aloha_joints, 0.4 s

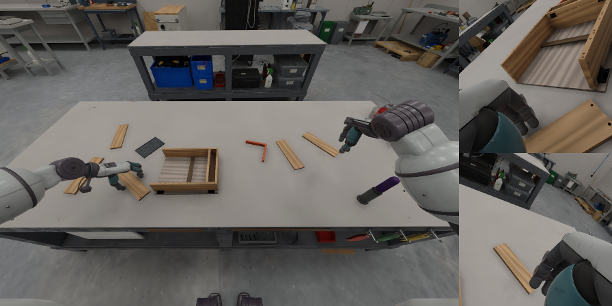R joints 27 56 0 123 31 -89 50, 617 -478 239, 5 -2 -100, 88 -47 5, 43, tips 21 27 153, 30 89 155, 5 90 154. L joints 34 79 -43 99 98 -31 -38, 566 495 23, 0 -1 -100, -78 63 -1, 71, tips 21 -12 153, 30 -104 154, 6 -104 155. Torso joints 501. Base. Head 0 50. Camera 179 0 705, 64 0 -77, 0 -100 0
[0.602, 1.385, -0.757, 1.733, 1.717, -0.533, -0.660, 0.60, 0.021, -0.012, 0.153, 0.030, -0.104, 0.154, 0.006, -0.104, 0.155, 0.472, 0.977, 0.009, 2.144, 0.542, -1.558, 0.880, 0.36, 0.021, 0.027, 0.153, 0.030, 0.089, 0.155, 0.005, 0.090, 0.154, 0.501, 0.000, 0.000, 0.000, -0.001, 0.874]

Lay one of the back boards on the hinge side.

[0.600, 1.378, -0.758, 1.726, 1.715, -0.532, -0.665, 0.53, 0.021, -0.016, 0.153, 0.030, -0.099, 0.154, 0.006, -0.098, 0.155, 0.474, 0.976, 0.007, 2.143, 0.542, -1.559, 0.880, 0.36, 0.021, 0.026, 0.153, 0.030, 0.089, 0.155, 0.005, 0.090, 0.154, 0.501, 0.000, 0.000, 0.000, -0.001, 0.874]
